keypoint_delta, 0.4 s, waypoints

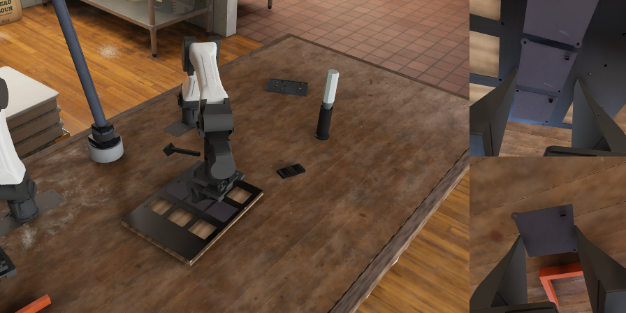R -500 830 657, 0 100 -1, 75 1 66, 60. L -55 842 959, 1 100 1, 54 -1 84, 68. Camera 883, 2 60 80, 100 -4 0

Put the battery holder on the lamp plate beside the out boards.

R633478581508499501492499504 L615469563461502496539500500
